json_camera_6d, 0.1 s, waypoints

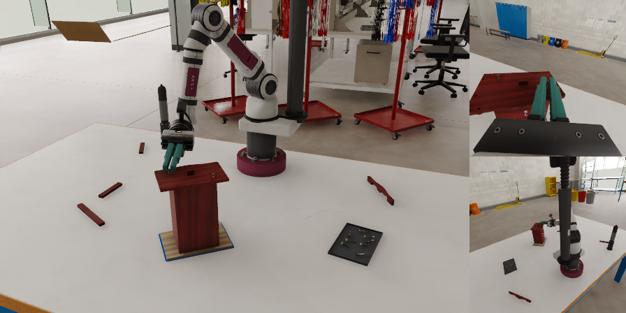R -156 23 1031, -6 55 -83, -100 -6 4, 6. Camera 649, -2 -91 -41
{"arm": {"position": [-0.156, 0.023, 1.031], "rotation": [0.030, -0.830, -0.557, -0.998, -0.060, 0.035], "gripper": 0.006}}

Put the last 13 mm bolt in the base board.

{"arm": {"position": [-0.156, 0.025, 1.031], "rotation": [0.030, -0.829, -0.559, -0.998, -0.060, 0.035], "gripper": 0.000}}
